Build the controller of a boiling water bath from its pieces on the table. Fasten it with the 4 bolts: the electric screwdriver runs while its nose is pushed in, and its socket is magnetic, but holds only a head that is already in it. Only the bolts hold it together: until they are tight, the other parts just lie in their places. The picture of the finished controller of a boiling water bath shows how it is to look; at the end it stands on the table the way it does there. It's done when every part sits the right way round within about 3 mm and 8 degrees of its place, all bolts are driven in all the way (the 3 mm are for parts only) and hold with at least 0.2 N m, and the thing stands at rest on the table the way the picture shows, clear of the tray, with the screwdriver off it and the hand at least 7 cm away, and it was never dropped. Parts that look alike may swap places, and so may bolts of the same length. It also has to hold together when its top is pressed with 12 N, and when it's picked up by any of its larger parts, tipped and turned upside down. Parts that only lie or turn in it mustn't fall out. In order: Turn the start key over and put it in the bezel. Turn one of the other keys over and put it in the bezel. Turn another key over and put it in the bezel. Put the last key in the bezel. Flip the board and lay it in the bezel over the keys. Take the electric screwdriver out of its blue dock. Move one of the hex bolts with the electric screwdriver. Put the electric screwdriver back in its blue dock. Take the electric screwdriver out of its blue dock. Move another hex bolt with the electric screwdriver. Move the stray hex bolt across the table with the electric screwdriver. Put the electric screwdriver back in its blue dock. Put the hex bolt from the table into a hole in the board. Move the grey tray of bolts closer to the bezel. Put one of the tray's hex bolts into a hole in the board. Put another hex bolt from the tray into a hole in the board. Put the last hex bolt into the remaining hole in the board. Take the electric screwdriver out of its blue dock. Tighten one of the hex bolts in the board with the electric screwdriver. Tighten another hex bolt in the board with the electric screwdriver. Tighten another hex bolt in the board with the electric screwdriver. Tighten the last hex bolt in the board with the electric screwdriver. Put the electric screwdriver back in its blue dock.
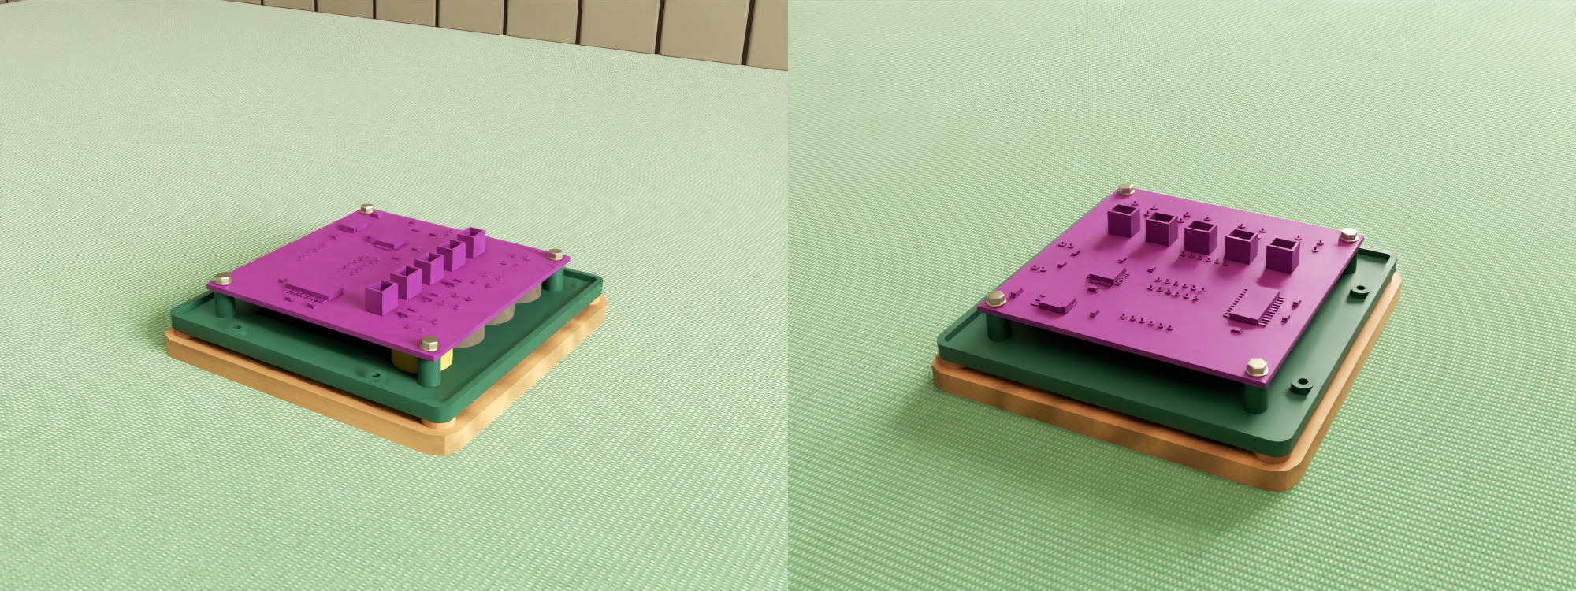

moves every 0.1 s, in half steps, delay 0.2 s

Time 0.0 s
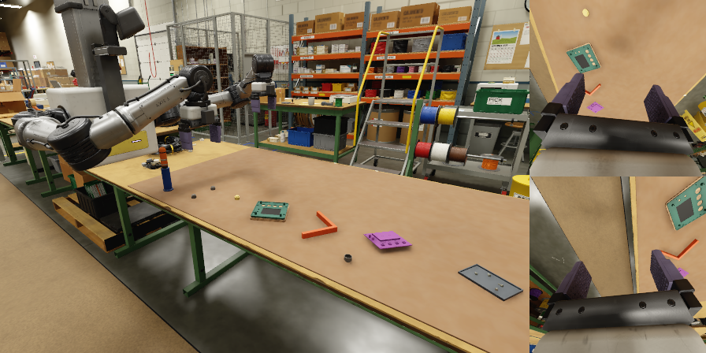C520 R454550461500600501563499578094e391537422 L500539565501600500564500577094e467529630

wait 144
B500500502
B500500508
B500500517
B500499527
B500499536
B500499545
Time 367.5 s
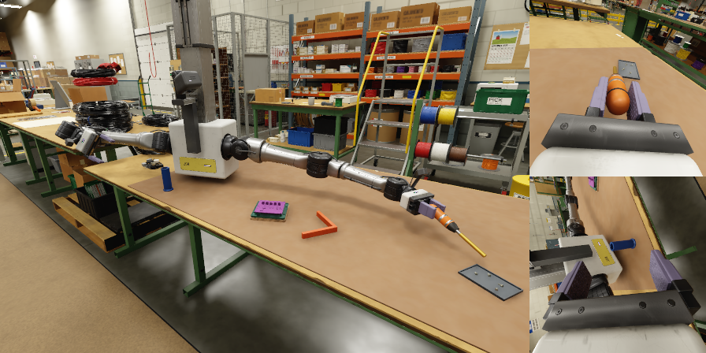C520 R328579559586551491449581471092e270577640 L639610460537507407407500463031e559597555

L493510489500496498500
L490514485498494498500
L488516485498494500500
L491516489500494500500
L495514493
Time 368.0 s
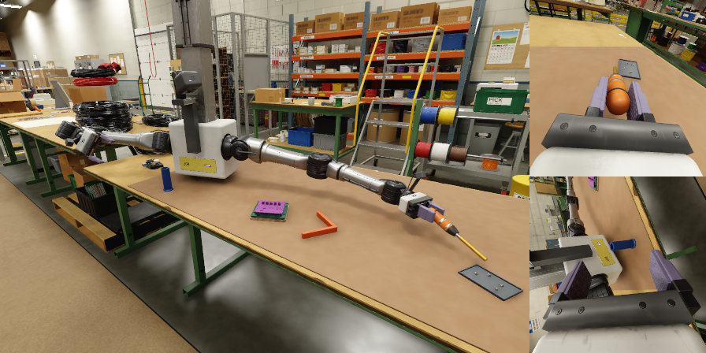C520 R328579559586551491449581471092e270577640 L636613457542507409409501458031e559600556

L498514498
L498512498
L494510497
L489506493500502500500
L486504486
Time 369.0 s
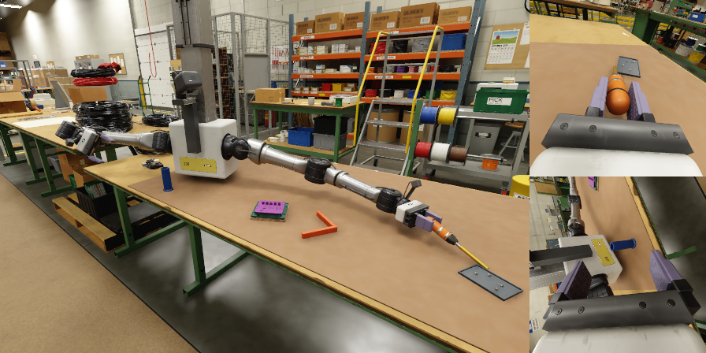C520 R329579559586550491449581471092e270577640 L634617451548506412412503452031e556605552

L476502471499506504500
L474502471499506504500
L472504471499506504500
L470510473501506506500
L482502482
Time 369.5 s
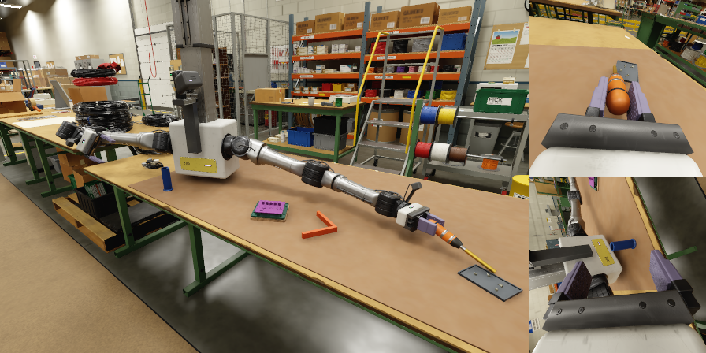C520 R328579558586550490449581471092e270577640 L630617444549505413413501451031e552605545

L486500482502498502500
L483500480
L479502480502502500500
L482502484
L489502491
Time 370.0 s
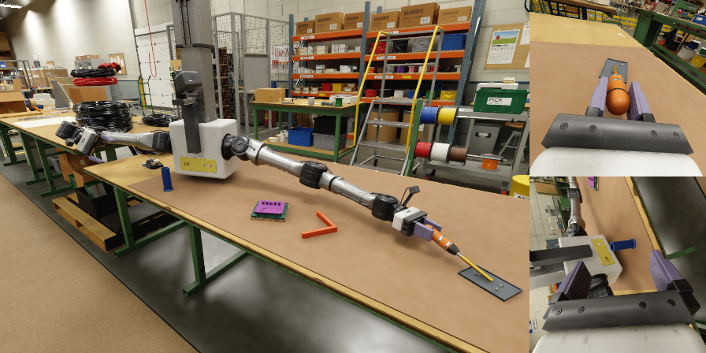C520 R328579559586550491449581471092e270577640 L624616438549505413413501451031e550605542

hold
hold
hold
hold
hold
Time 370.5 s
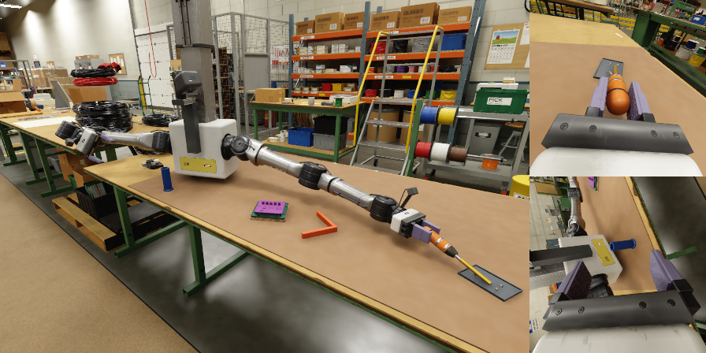C520 R328579559586550491449581471092e270577640 L624616438549505413413501451031e550605541

hold
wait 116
L500496500
L500486500
L502476502
L505468505500502500500
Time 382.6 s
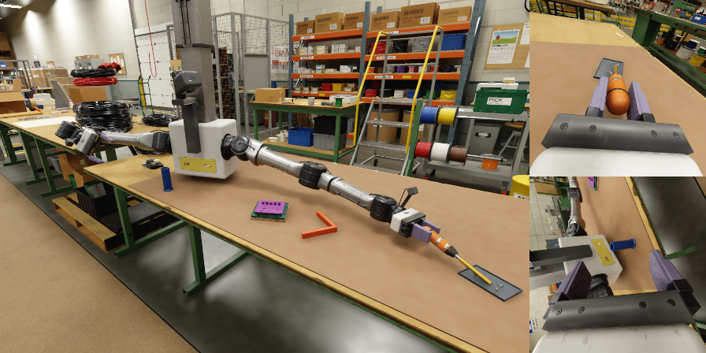C520 R328579559586551491449581471092e270577640 L624616438549507413413501451031e550604542

L512472517
L524484533500504500500
L529494543500506500500
L530496547500506500500
L527496541500504500500e520482534
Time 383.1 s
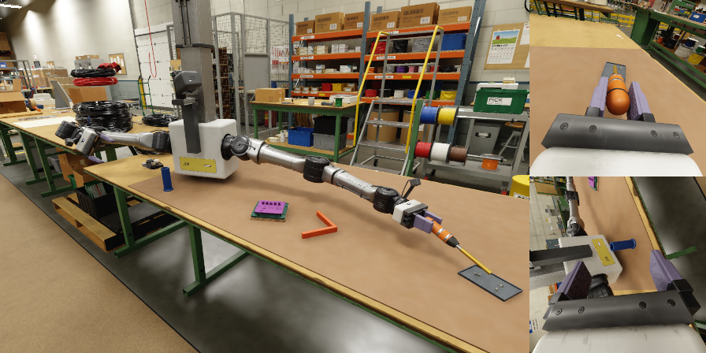C520 R328579559586550491449581471092e270577640 L628611444546508412411501454031e556599549

Re500500500 L525496535500504500500
L524496533500504500500
L520500530
L515516526500502500500
L510520517
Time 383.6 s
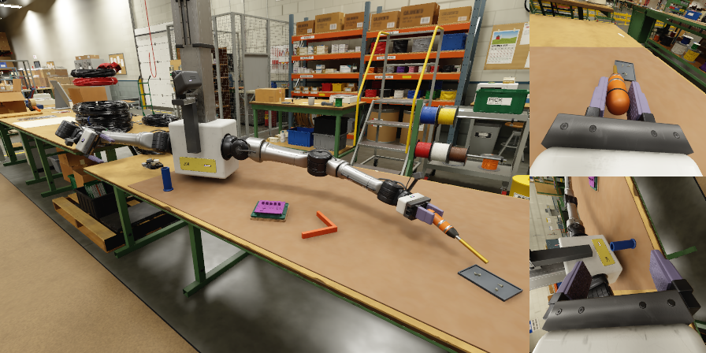C520 R328579558586550491449581471092e270577640 L634611454543508410410501457031e559595555

L507524505500500500500
L502522498
L500516498
L500512500
L500510500
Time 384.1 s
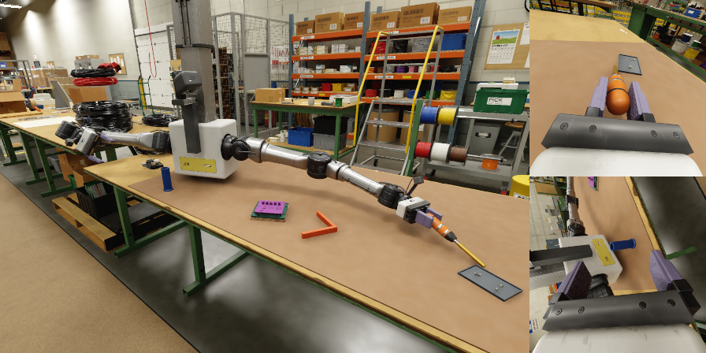C520 R328579558586551491449581471092e270577640 L635617456542507410409501458031e559599555

L500508500
hold
hold
hold
hold
hold
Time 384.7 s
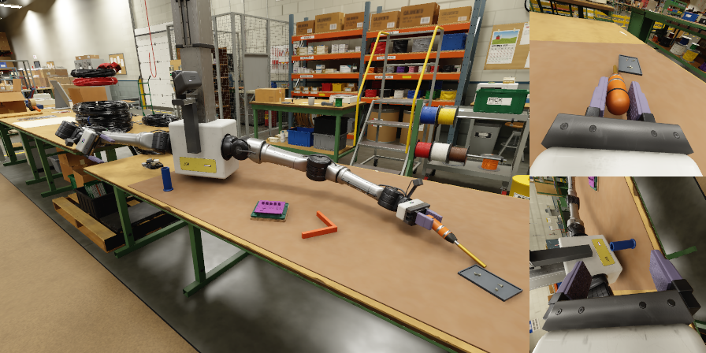C520 R328579558586550491449581471092e270577640 L636617456542506410409501458031e558600554

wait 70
L500504502504506501500
L498504502504512501500
L492504497506512503500
L489504491
L484506488
L482508484502502504500
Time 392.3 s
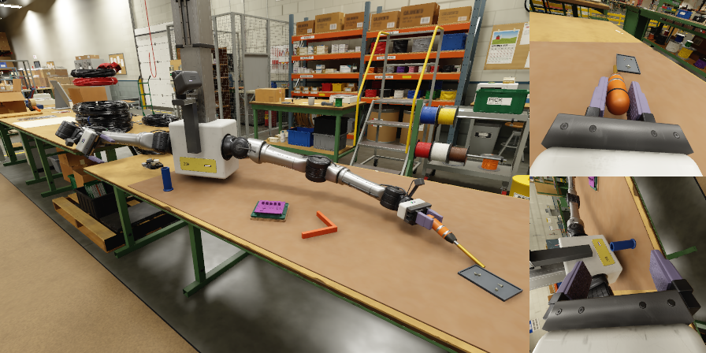C520 R329579559586550491449581471092e270577640 L636617456538507408407502462031e556601551

L482506482502502504500
L480506482502504504500
L478504485503504506500
L478504483503504506500
L478504483
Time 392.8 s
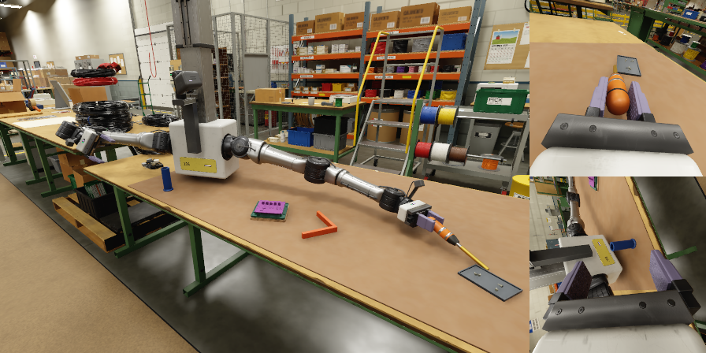C520 R329579559586550491449581471092e270577640 L635617453543507410410502457031e555602549

L475506481502506504500
L473508481500506504500
L475508481
L475506481501508506500
L473504481
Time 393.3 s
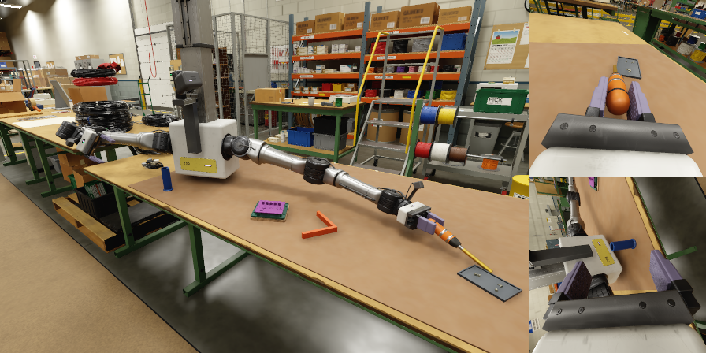C520 R329579559586550491449581471092e270577640 L633617449548507412412503453031e553603546

L473506481501508506500
L473506481
L474506483
L474506487501512506500
L477504491
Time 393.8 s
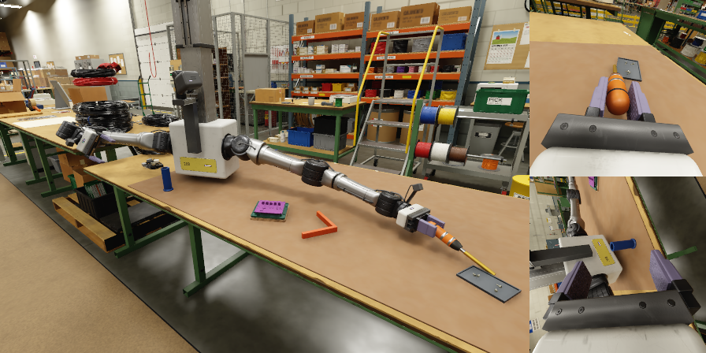C520 R329579559586550491449581471092e270577640 L632617445551507414414503449031e552603543

hold
hold
hold
hold
hold
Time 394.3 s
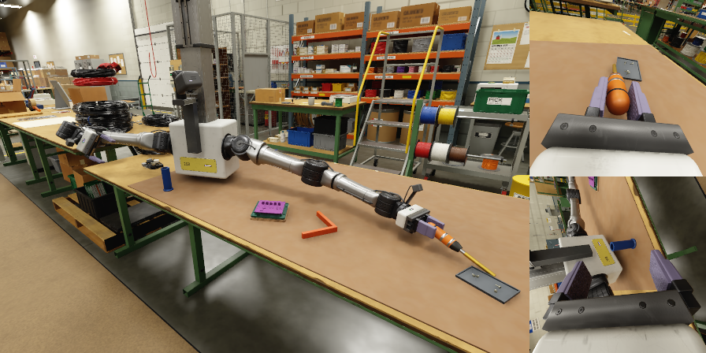C520 R329579559586550491449581471092e270577640 L631617445551508414414503450032e552603544

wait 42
L479504493
L472504489499516504500
L466504484499518504500
L461504475
L462502468
L457502465
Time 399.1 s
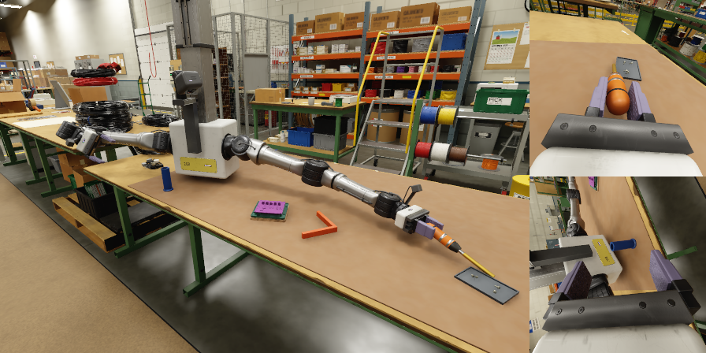C520 R329579559586550491449581471092e270577640 L629617443549508413413503451032e552603543

L456504469497518506500
L461504475499518504500
L466504482
L472504487
hold
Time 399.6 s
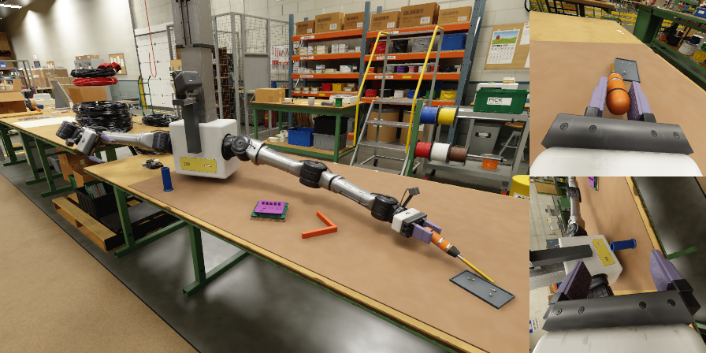C520 R329579559586550491449581471092e270577640 L624617437548509413412503452033e550603540

hold
hold
hold
hold
hold
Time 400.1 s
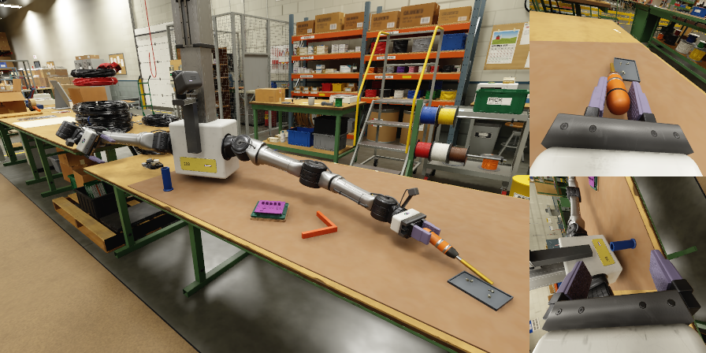C520 R329579559586550491449581471092e270577640 L623617437547509412412503453033e549603540

hold
hold
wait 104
L483504494499514504500
L477506495499518504500
L471510494499520504500
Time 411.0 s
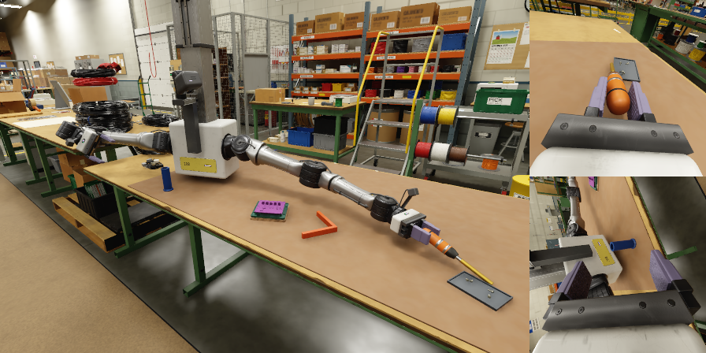C520 R329579559586550491449581471092e270577640 L623617437546508411411503454033e549603540

L464508486499520504500
L457506477499520506500
L454504473499520506500
L454504473499522506500
L457504479
